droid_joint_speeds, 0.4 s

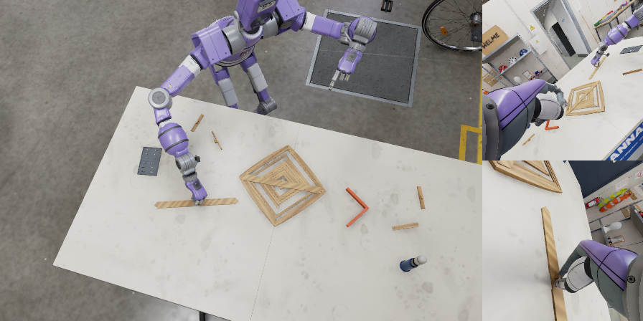R joints 77 76 -63 77 67 -31 -14, 550 -559 22, 11 -41 -91, 96 28 -1, 0, tips 15 37 125, 16 56 126, 7 44 67, -10 41 59. L joints 99 48 -21 104 95 -95 -9, 500 191 359, 11 -18 -98, -52 83 -21, 0, tips 32 -78 95, 29 -110 122, 6 -40 64, -10 -38 59. Torso joints 354. Base. Camera 1138 -591 1689, -36 17 -92, 50 87 -3

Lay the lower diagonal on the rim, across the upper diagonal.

[0.15, 0.08, 0.10, 0.21, 0.16, -0.27, -0.23, 1.00, 0.000, 0.000, 0.000, 0.000, 0.000, 0.000, 0.000, 0.000, 0.000, 0.000, 0.000, 0.000, -0.06, -0.09, -0.08, 0.07, -0.12, 0.10, 0.05, 1.00, 0.000, 0.000, 0.000, 0.000, 0.000, 0.000, 0.000, 0.000, 0.000, 0.000, 0.000, 0.000, 0.000, 0.000, 0.000, 0.000]
